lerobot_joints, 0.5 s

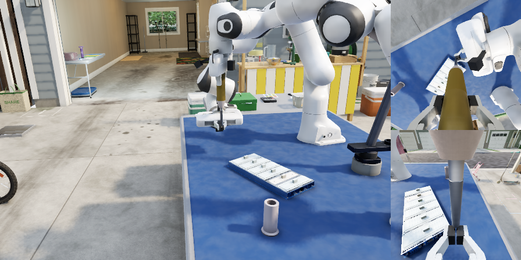R joints -12 25 14 131 81 71 -153, 541 -171 909, 0 97 -25, 100 0 -1, 2. L joints 28 32 27 74 -14 77 30, 542 -159 1104, -1 -1 -100, -41 -91 1, 35. Camera 710 1047 1322, -5 -94 -33, -100 6 -3
{"right_j1.pos": -12.5, "right_j2.pos": 24.5, "right_j3.pos": 13.9, "right_j4.pos": 131.0, "right_j5.pos": 81.5, "right_j6.pos": 71.5, "right_j7.pos": -153.1, "right_grip.pos": 3, "left_j1.pos": 27.8, "left_j2.pos": 32.1, "left_j3.pos": 26.8, "left_j4.pos": 74.5, "left_j5.pos": -13.9, "left_j6.pos": 76.7, "left_j7.pos": 30.0, "left_grip.pos": 43}

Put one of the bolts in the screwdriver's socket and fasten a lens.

{"right_j1.pos": -12.4, "right_j2.pos": 24.5, "right_j3.pos": 13.9, "right_j4.pos": 131.0, "right_j5.pos": 81.5, "right_j6.pos": 71.5, "right_j7.pos": -153.1, "right_grip.pos": 15, "left_j1.pos": 27.8, "left_j2.pos": 32.1, "left_j3.pos": 26.7, "left_j4.pos": 74.6, "left_j5.pos": -13.9, "left_j6.pos": 76.6, "left_j7.pos": 30.0, "left_grip.pos": 31}
